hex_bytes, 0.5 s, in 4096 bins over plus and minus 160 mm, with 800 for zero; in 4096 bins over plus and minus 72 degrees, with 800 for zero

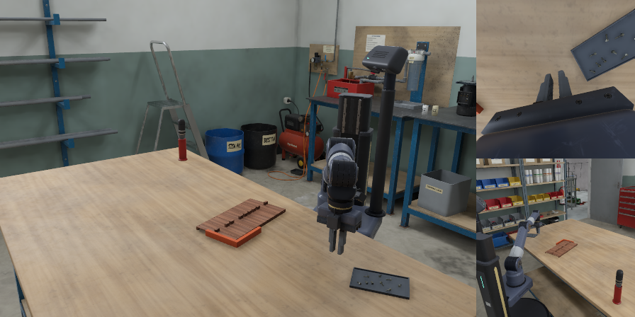R 278 596 1061, 0 100 0, 80 0 -61, 14. Base. Camera 660, 0 30 95, 100 0 0

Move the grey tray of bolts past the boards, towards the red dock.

8027FB7FC800800800E01A18C21802
